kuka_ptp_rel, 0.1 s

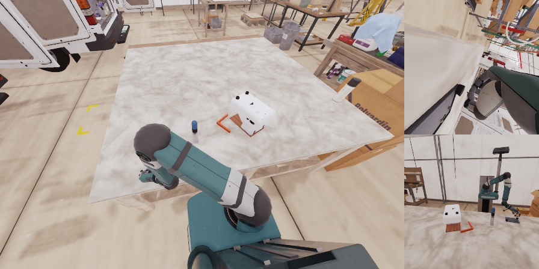R joints -57 55 127 -69 -75, 375 430 40, 86 25 -45, -30 95 -4, 0, tips 19 41 106, 19 53 107, 7 45 63. Torso joints 617. Base. Camera 13 161 800, 59 -10 -80, -17 -99 0

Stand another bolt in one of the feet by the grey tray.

PTP_REL {A1 0.16, A2 -1.37, A3 0.11, A4 3.04, A5 3.27}
